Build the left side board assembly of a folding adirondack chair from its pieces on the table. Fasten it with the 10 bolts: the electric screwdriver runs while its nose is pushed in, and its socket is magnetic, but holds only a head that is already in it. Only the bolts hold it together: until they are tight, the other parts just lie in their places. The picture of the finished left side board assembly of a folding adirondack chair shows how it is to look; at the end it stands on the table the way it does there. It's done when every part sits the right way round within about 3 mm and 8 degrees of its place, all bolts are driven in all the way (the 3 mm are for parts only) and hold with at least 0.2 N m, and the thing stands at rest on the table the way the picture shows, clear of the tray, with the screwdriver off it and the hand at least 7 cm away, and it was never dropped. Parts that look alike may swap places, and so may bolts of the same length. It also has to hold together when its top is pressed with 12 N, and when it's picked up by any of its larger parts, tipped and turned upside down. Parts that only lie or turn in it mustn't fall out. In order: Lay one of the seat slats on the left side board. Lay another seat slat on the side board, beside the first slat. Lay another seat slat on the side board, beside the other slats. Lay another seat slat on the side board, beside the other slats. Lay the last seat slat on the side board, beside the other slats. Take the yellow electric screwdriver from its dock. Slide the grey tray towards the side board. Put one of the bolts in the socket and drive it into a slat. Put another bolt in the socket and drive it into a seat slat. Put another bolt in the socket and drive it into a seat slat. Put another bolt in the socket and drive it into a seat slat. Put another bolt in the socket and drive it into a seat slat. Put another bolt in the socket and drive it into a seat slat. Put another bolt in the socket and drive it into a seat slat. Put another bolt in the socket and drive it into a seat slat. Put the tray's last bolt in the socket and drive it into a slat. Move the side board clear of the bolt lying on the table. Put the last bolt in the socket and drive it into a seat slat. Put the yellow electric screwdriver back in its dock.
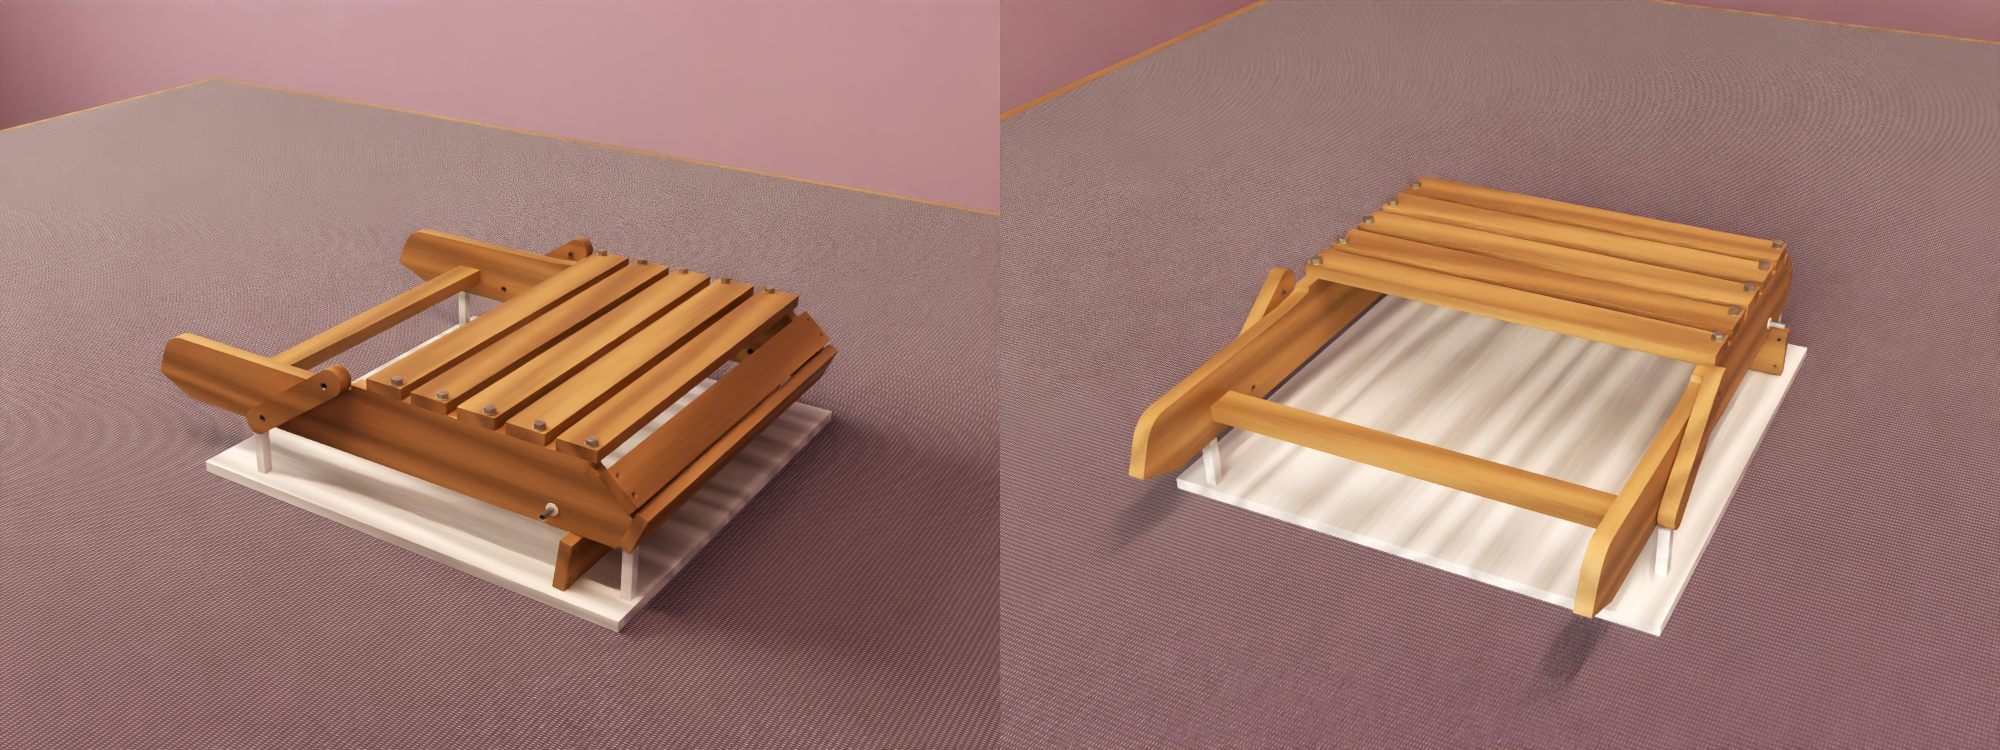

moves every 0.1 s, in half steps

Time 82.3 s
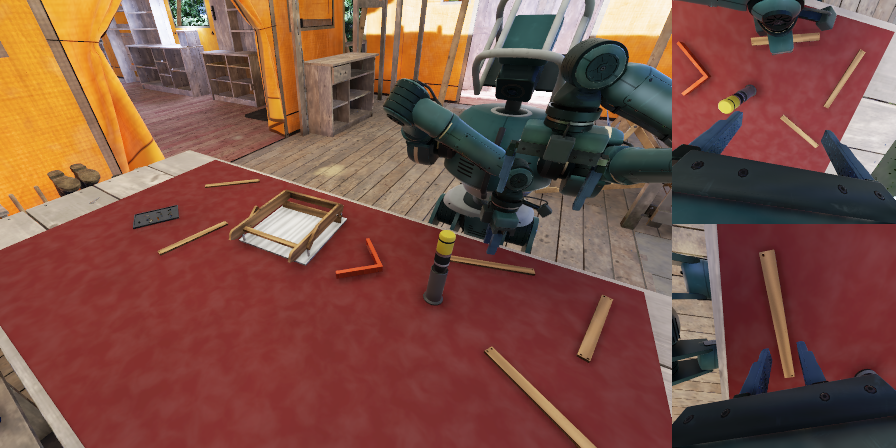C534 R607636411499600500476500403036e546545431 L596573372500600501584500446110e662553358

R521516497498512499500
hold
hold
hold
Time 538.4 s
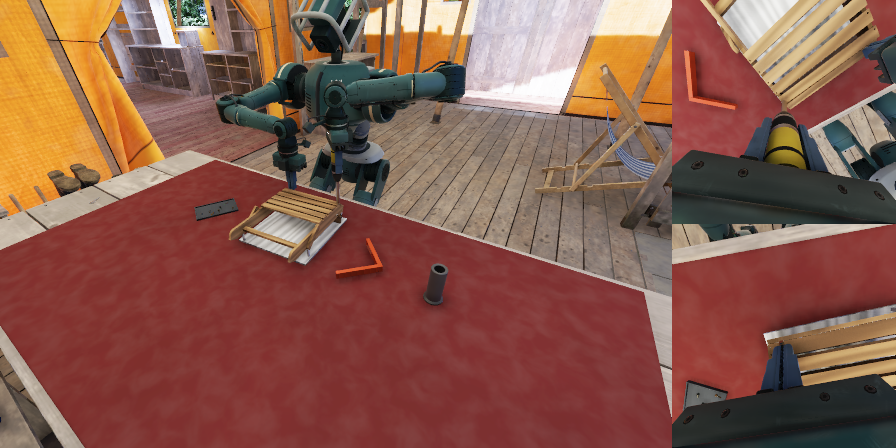C534 R462632495500600500588500452002e404574542 L504601467499600500481500598034e579542469

R500504497
R498502496
R498502496
R498502496
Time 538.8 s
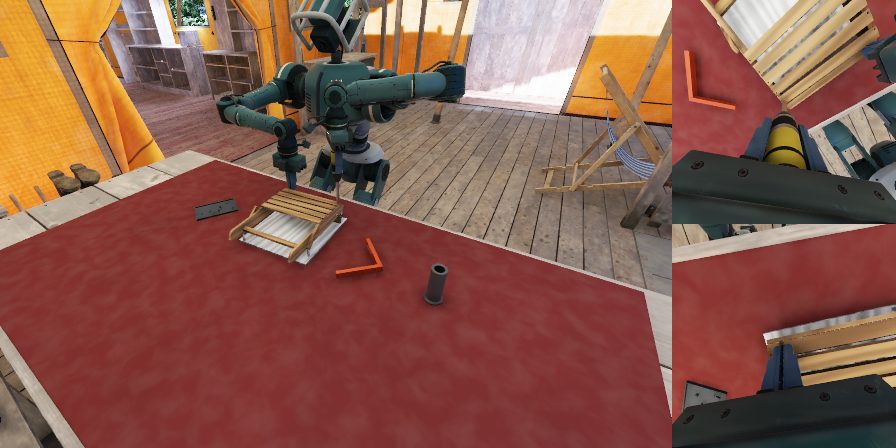C534 R462633495500600500588500452002e404574542 L504601467499600500481500598034e579542469

R497502495
R497502495
hold
R497502495
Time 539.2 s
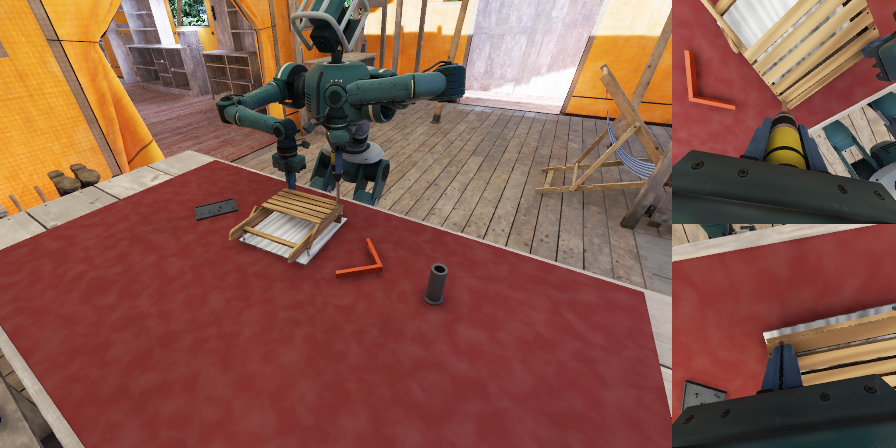C534 R461633495500600500588500452002e404574542 L504601467499600500481500598034e579542469

hold
hold
hold
hold
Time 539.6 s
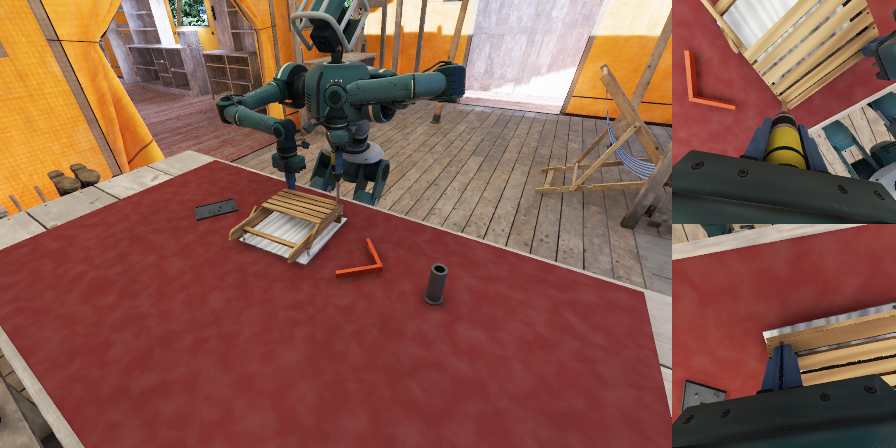C534 R461633494500600500588500452002e404574542 L504601467499600500481500598034e579542469

hold
hold
hold
hold
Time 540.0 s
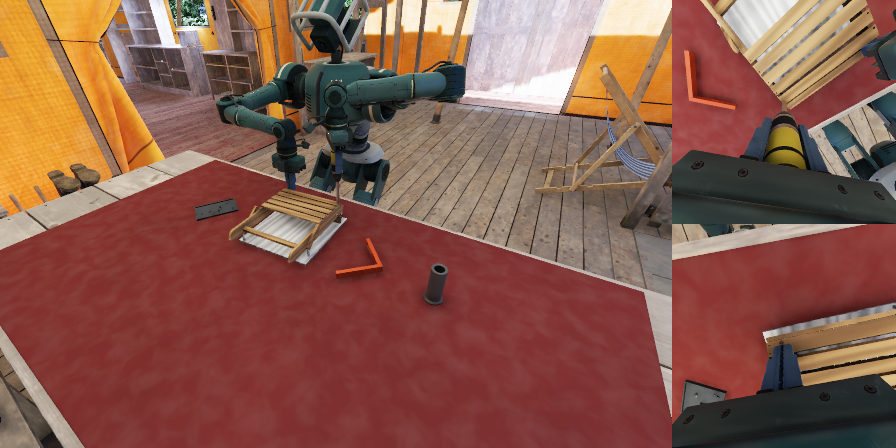C534 R461633494500600500588500452002e404574542 L504601467499600500481500598034e579542469

hold
hold
hold
hold
hold
hold
hold
hold
hold
hold
hold
hold
hold
hold
hold
hold
hold
hold
hold
hold
hold
hold
hold
hold
hold
hold
hold
hold
hold
hold
hold
hold
hold
hold
hold
hold
hold
hold
hold
hold
hold
hold
hold
hold
hold
hold
hold
hold
hold
hold
hold
hold
hold
hold
hold
hold
hold
hold
hold
hold
hold
hold
hold
hold
hold
hold
hold
hold
hold
hold
hold
hold
hold
hold
hold
hold
hold
hold
hold
hold
hold
hold
hold
hold
hold
hold
hold
hold
hold
hold
hold
hold
hold
hold
hold
hold
hold
hold
hold
hold
hold
hold
hold
hold
hold
hold
hold
hold
hold
hold
hold
hold
hold
hold
hold
hold
hold
hold
hold
hold
hold
R500500497
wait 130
R500502497
hold
hold
hold
hold
hold
hold
hold
hold
hold
hold
hold
hold
hold
hold
hold
hold
hold
hold
hold
hold
hold
hold
hold
hold
hold
hold
hold
hold
hold
hold
hold
hold
hold
hold
hold
hold
hold
hold
hold
hold
hold
hold
hold
hold
hold
hold
hold
hold
hold
hold
hold
hold
hold
hold
hold
hold
hold
hold
hold
hold
hold
hold
hold
hold
hold
hold
hold
hold
hold
hold
hold
hold
hold
hold
hold
hold
hold
hold
hold
hold
hold
hold
hold
hold
hold
hold
hold
hold
hold
hold
hold
hold
hold
hold
hold
hold
hold
hold
hold
hold
hold
hold
hold
hold
hold
hold
hold
hold
hold
hold
hold
hold
hold
hold
hold
hold
hold
hold
hold
hold
hold
R498500496
hold
hold
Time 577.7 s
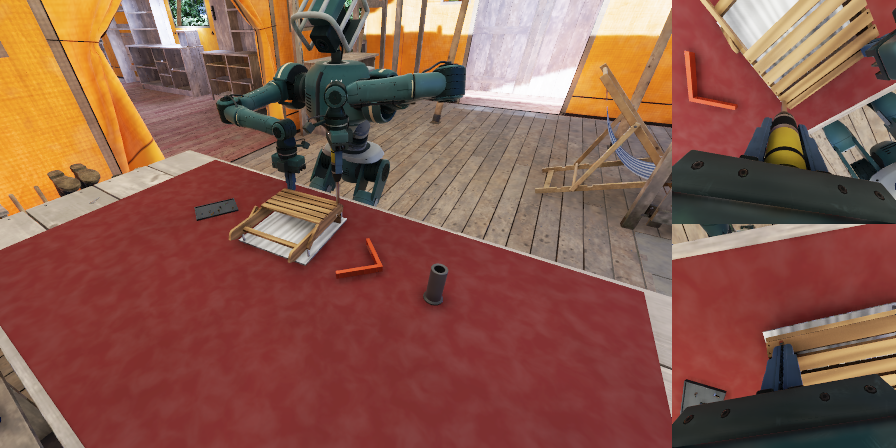C534 R461633494500600501588500452002e404574541 L504601467499600500481500598034e579542469

hold
hold
hold
hold
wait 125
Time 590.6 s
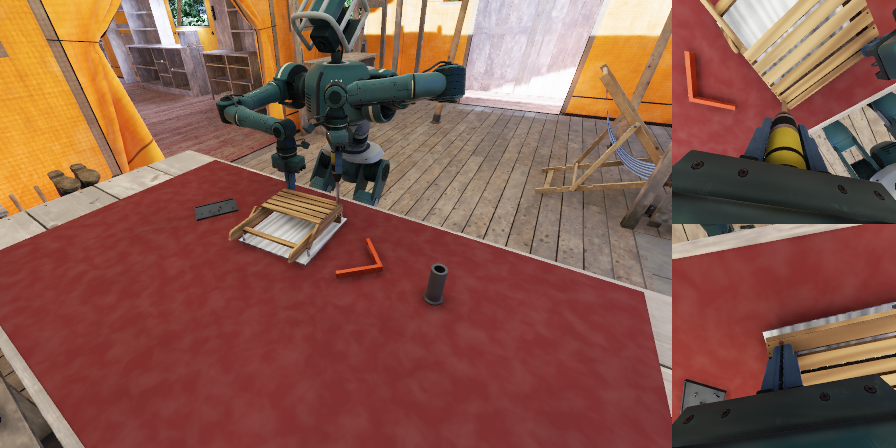C534 R461633494500600500588500452002e404574541 L504601467499600500481500598034e579542469

R498502496
R498500496
hold
hold
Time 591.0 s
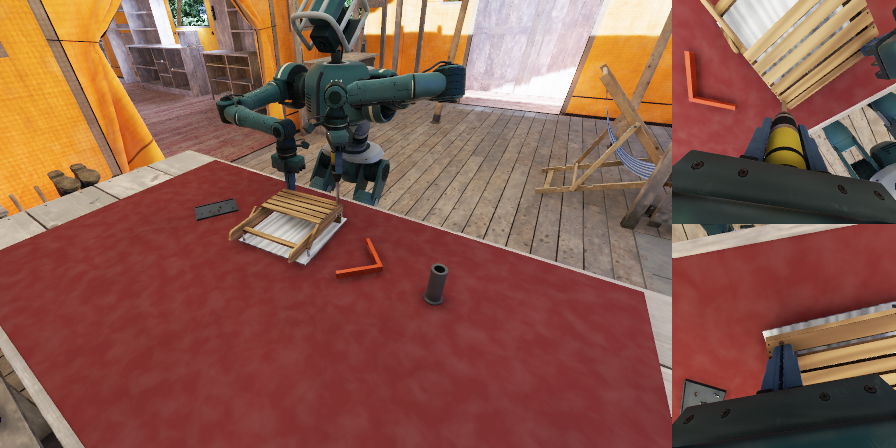C534 R461633494500600500588500452002e404574541 L504601467499600500481500598034e579542469

hold
hold
hold
hold
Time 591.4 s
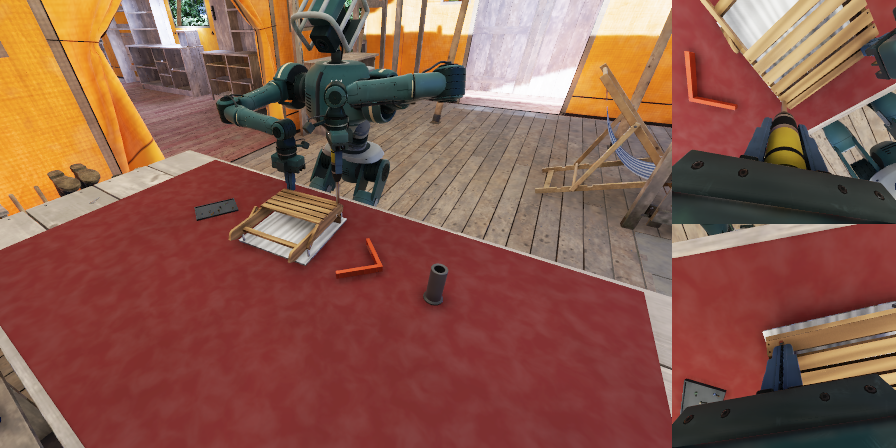C534 R461633494500600500588500452002e404574541 L504601467499600500481500598034e579542469

hold
hold
hold
hold
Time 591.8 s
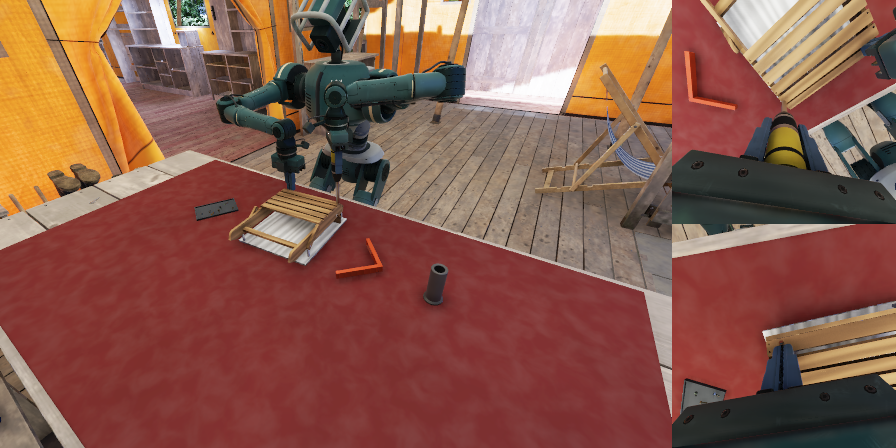C534 R461633494500600500588500452002e404574541 L504601467499600500481500598034e579542469

hold
hold
hold
hold
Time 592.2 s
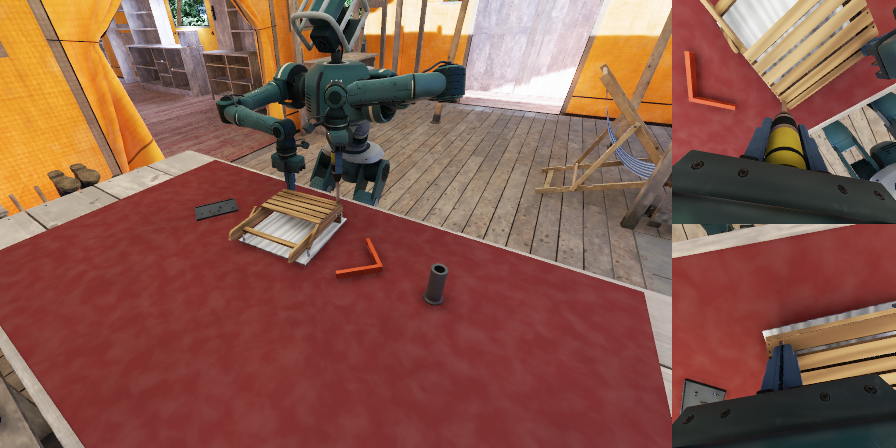C534 R461633494500600500588500452002e404574541 L504601467499600500481500598034e579542469

hold
hold
hold
hold
